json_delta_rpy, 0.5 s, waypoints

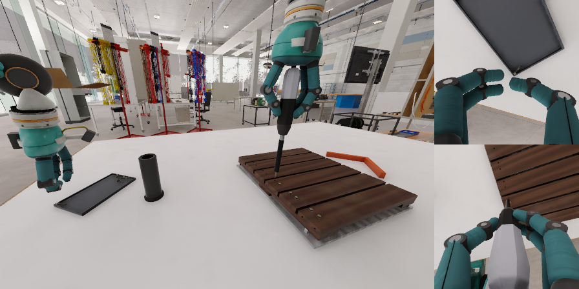R 503 -178 219, 3 1 -100, 0 -100 -1, 18, tips 0 -18 144, 12 17 146, -12 18 146. L 516 344 48, 4 11 -99, -87 -49 -9, 7, tips 0 12 129, 12 -11 131, -12 -11 130. Base. Head -4 20. Camera 197 -7 256, 94 -7 -34, -8 -100 0

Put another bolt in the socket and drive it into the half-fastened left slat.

{"right": {"position": {"x": 2.7, "y": -1.2, "z": -9.3}, "grip": 0.03, "thumb": {"thumb_x": 0.0, "thumb_y": 27.1, "thumb_z": -14.0}, "index": {"index_x": 0.0, "index_y": -22.8, "index_z": -10.0}, "middle": {"middle_x": 0.0, "middle_y": -23.9, "middle_z": -11.0}}, "left": {"position": {"x": -0.1, "y": 0.1, "z": 0.1}, "thumb": {"thumb_x": 0.0, "thumb_y": -0.1, "thumb_z": 0.0}, "index": {"index_x": 0.0, "index_y": -0.5, "index_z": -0.1}, "middle": {"middle_x": 0.0, "middle_y": 0.1, "middle_z": 0.1}}, "head": {"pan": 0.1, "tilt": 0.0}}
